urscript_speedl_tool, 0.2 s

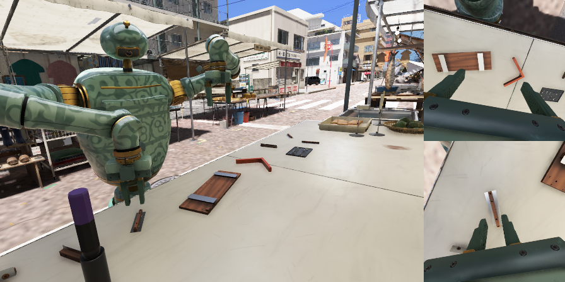R -234 303 552, -1 100 0, 99 1 15, 28. L 28 70 903, 0 100 0, 66 0 75, 110. Base. Camera 374, -1 25 97, 100 5 0

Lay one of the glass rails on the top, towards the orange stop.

speedl(in_tool([0.000, -0.005, 0.093, 0.00, 0.00, 0.00]), a=5) # right
rq_move(190) # right
speedl(in_tool([0.000, 0.000, 0.000, 0.00, 0.00, 0.00]), a=5) # left
rq_move(0) # left
set_base([0.000, 0.000, 0.00])
